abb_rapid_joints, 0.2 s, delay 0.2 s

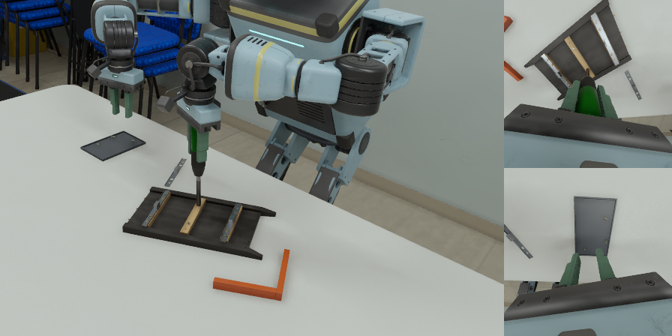R joints 118 66 -93 124 -94 86 -138, 423 -300 863, 0 0 -100, 27 -96 0, 30. L joints 124 22 -91 93 94 -91 52, 517 67 920, 0 1 -100, -33 -94 -1, 31. Torso joints 370. Base. Camera 1243 746 1461, -70 -51 -50, -62 78 8
T_ROB_R: MoveAbsJ [117.5,65.8,-93.1,123.6,-93.8,85.9,-137.9], vmax, fine, tool0;
T_ROB_R: g_MoveTo 29.7;
T_ROB_L: MoveAbsJ [124.0,21.5,-91.1,92.8,93.9,-90.7,51.9], vmax, fine, tool0;
T_ROB_L: g_MoveTo 30.9;
Set_torso [370.0];
Set_base [0.0,0.0,0.0];

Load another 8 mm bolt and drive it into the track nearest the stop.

T_ROB_R: g_MoveTo 29.1;
T_ROB_L: MoveAbsJ [123.9,21.7,-90.9,92.9,94.0,-90.5,51.8], vmax, fine, tool0;
T_ROB_L: g_MoveTo 0.0;
